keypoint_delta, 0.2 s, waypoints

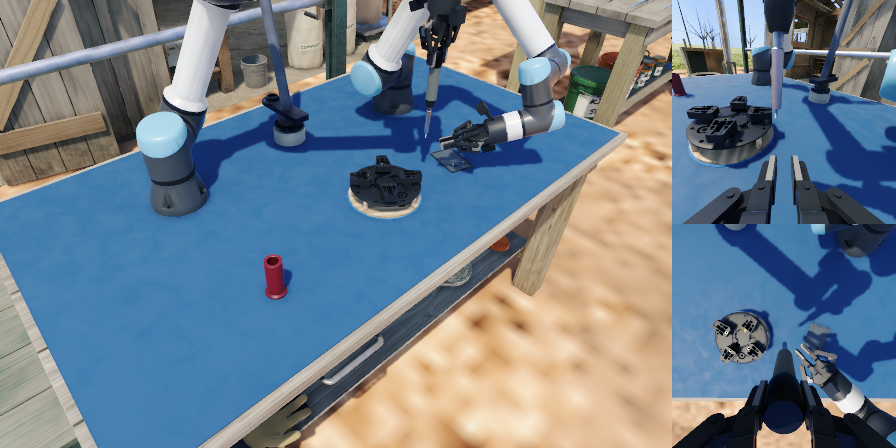R 247 438 1148, 0 100 -2, 75 1 66, 35. L 318 689 1159, -95 31 4, 2 -6 100, 15. Camera 788, 0 65 76, 100 0 0

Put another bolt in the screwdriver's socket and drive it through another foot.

R460495486507499506494499494 L496471495537562523537570524
